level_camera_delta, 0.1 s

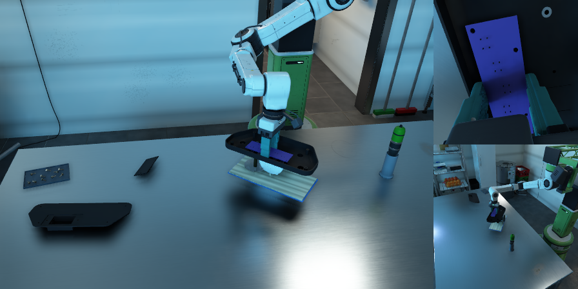R 172 707 1049, -2 100 -2, 54 3 84, 46. Base. Camera 844, 0 55 84, 100 0 0

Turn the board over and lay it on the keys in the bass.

R500507500500500500496 B500500500
